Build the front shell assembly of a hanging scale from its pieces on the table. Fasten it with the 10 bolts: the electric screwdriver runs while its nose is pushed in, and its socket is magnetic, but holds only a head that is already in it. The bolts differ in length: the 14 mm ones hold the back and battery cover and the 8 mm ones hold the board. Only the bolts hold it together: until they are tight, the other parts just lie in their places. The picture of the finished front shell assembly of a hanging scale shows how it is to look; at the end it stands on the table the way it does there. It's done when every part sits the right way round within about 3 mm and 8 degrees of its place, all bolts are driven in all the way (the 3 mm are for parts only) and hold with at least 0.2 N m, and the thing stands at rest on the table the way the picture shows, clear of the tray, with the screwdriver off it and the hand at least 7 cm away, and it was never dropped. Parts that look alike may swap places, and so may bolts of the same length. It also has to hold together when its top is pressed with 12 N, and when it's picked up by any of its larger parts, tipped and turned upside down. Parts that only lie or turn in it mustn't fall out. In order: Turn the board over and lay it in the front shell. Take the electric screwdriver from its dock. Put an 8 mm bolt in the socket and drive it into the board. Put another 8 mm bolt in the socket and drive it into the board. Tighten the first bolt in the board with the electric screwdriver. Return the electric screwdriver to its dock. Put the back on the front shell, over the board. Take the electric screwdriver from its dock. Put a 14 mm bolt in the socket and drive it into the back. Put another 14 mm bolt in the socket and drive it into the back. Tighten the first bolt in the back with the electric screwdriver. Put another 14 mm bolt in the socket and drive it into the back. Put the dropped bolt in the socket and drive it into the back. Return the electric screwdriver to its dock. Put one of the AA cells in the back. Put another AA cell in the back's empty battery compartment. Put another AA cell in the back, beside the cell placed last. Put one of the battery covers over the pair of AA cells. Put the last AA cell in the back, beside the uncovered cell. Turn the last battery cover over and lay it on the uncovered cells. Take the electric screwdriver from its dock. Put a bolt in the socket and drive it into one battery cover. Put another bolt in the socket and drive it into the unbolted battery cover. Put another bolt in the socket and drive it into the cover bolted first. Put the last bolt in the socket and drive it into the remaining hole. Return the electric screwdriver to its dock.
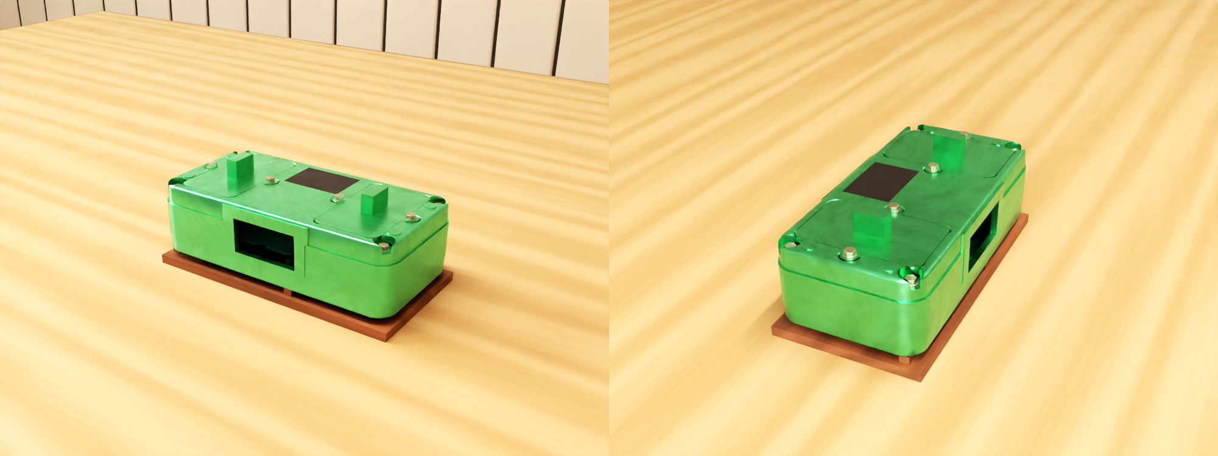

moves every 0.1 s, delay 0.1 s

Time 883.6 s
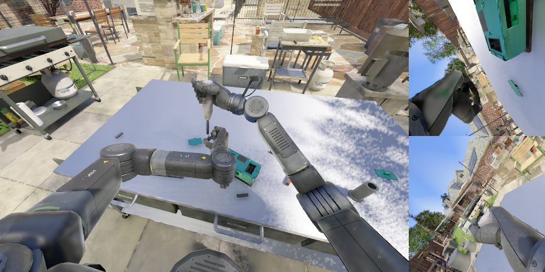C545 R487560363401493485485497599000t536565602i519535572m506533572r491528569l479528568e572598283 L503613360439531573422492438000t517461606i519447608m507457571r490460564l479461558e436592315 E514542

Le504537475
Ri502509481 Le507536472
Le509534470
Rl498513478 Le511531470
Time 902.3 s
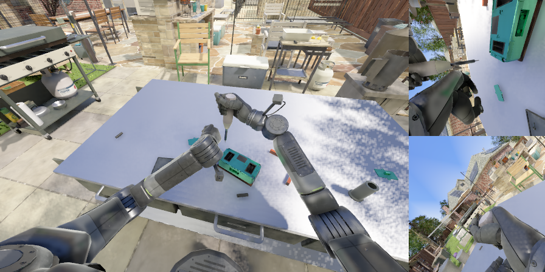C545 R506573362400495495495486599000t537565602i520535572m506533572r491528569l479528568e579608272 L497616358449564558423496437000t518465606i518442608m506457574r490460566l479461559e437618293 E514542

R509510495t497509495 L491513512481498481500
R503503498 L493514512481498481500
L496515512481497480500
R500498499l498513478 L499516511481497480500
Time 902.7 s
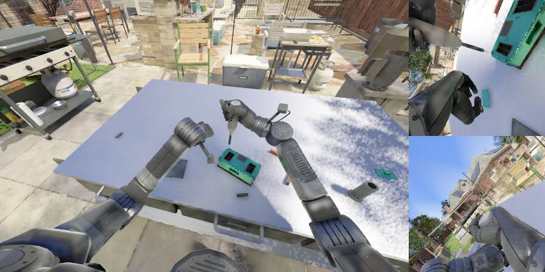C545 R511578360400495494495484599000t537565603i520535572m506533572r491528569l479528568e580612268 L494624363471590532424499435000t518464607i518442608m506457574r490460566l479461559e436619292 E514542

L501515510481498481500
Rr499512483 L504515510481498481500
L506516510481497481500
Rt497510494 L509517508481497481500
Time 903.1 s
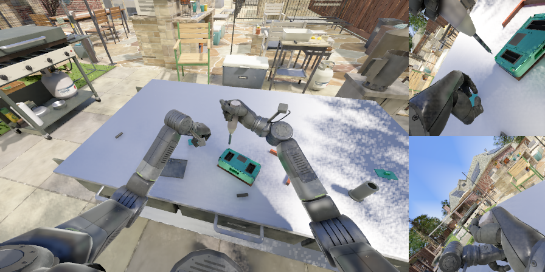C545 R511578360400495494495484599000t537565603i520535572m506533572r491528569l479527568e579612268 L496631367496600505427500432000t518464607i518442608m506457574r490460566l479461559e438618293 E514542

L510517507482498481500e507495506
Ri502509481 L513516506482498481500e502492509
L513515506483497483500
Rt497510493 L512514505486498485500e501492509
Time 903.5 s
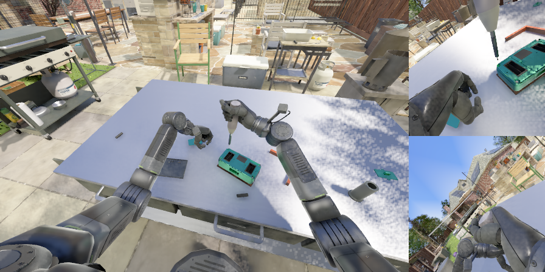C545 R511579360400495494495484599000t537565603i520535572m506533572r491528569l479527568e579612268 L500637369519596482429501430000t518464607i518442608m506457574r490460566l479461559e441617296 E514542

L510510503489498488500
Rl499513478 L505507503493498492500e499494506
L504503501496499495500
L501501500
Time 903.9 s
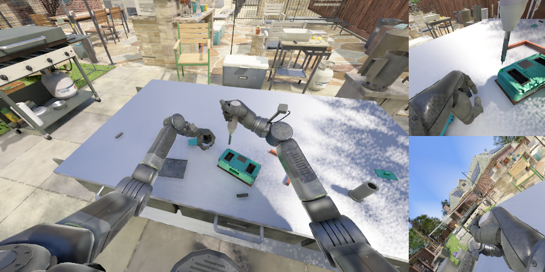C545 R511579360400495494495484599000t537565602i520535572m506533572r491528569l479528568e579612268 L505642370536587466431501428000t518464607i518442608m506457574r490460566l479461559e442614299 E514542

Rr498512483
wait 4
Rm500510486
hold
Rl498513478
hold
hold
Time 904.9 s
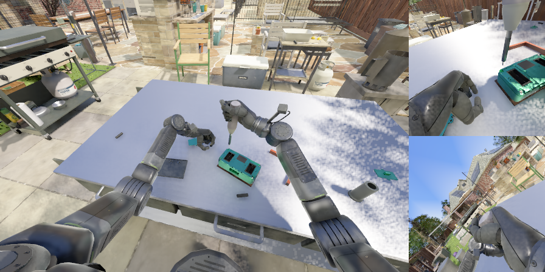C545 R511579360400495494495484599000t537565602i520535572m506533572r491528569l479527568e579612268 L505643370537586466431501428000t518464607i518442608m506457574r490460566l479461559e442614299 E514542

hold
hold
Rt497509494
hold
hold
hold
Rm499510485
hold
Rr499512483l499513478
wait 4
Rt497509495m500510485
hold
hold
hold
R500501499
R500505498
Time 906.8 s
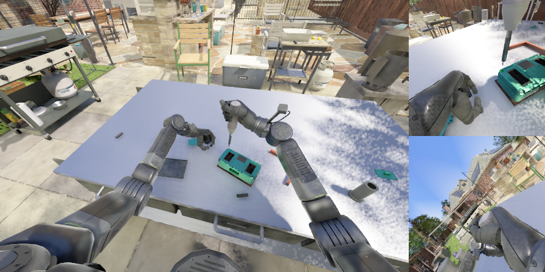C545 R511579360400495494495484599000t537565602i520535572m505533572r491528569l479528568e579612268 L505643370537586466431501428000t518464607i518442608m506457574r490460566l479461559e442614299 E514542

R500509498
R499509498501500500500l498513478
R499506498
hold
